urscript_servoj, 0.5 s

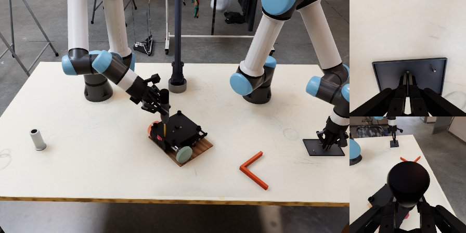R joints 8 -1 127 148 42 -63, 472 -47 242, 14 77 -63, 98 -17 1, 33. L joints -47 12 130 141 92 131, 446 643 29, -3 1 -100, -5 -100 -1, 2. Camera 1334 13 937, -76 -2 -65, -2 100 0
servoj([0.1369, -0.0194, 2.2251, 2.5801, 0.7336, -1.0963]) # right
rq_move(157) # right
servoj([-0.8117, 0.2075, 2.2674, 2.4545, 1.6003, 2.2791]) # left
rq_move(250) # left

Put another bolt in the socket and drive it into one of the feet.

servoj([0.1385, -0.0131, 2.2281, 2.5869, 0.7378, -1.0937]) # right
rq_move(186) # right
servoj([-0.8113, 0.2101, 2.2675, 2.4557, 1.6013, 2.2796]) # left
rq_move(255) # left
